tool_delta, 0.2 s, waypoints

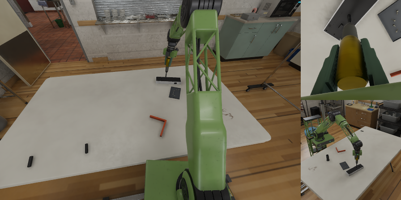R 156 557 933, -10 99 -11, 77 1 -63, 34. Base. Head 2 48. Camera 747, 0 74 67, 100 0 0

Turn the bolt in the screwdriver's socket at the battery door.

R500500499500500500466 B500500500
